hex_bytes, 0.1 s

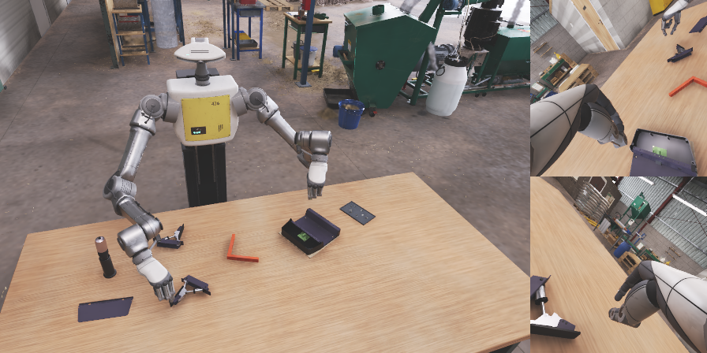R -290 1023 708, 17 96 -24, 72 -28 -63, 7, tips 16 34 135, 17 67 135, 7 48 80, -11 43 71. L 215 875 1082, 0 100 0, 14 0 99, 0, tips 19 -45 122, 20 -54 123, 7 -48 70, -11 -46 62. Base. Camera 1892, 2 58 81, 100 -4 0

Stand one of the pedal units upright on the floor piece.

84F7CE7CF8AE84476AEEB8008008008008008008008008008008008008038037FD800800800FFF800800800800800800800800800800800800800800800
